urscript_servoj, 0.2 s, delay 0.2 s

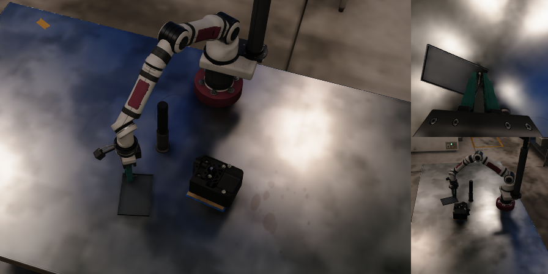R joints 20 54 81 -14 52 -157, 451 -162 21, 0 0 -100, -83 -55 0, 13. Camera 1371 277 1568, -59 -13 -80, -29 96 5
servoj([0.3414, 0.9444, 1.4157, -0.2491, 0.9145, -2.7393])
rq_move(213)

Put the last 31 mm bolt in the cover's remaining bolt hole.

servoj([0.3332, 0.9567, 1.3973, -0.2438, 0.9139, -2.8318])
